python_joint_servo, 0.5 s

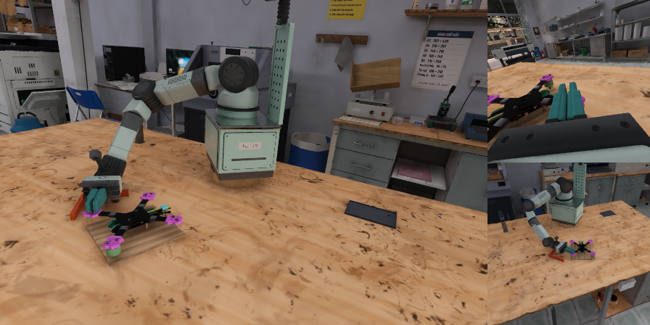R joints 36 105 53 94 -138 -35 -158, 446 246 827, 9 100 -3, 100 -9 0, 6. Camera 286 953 1220, -29 -88 -37, -96 29 7
arm.servo_j([0.622, 1.827, 0.932, 1.638, -2.403, -0.617, -2.754])
arm.gripper.move(0.006)

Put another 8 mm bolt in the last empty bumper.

arm.servo_j([0.621, 1.820, 0.928, 1.642, -2.400, -0.606, -2.749])
arm.gripper.move(0.021)
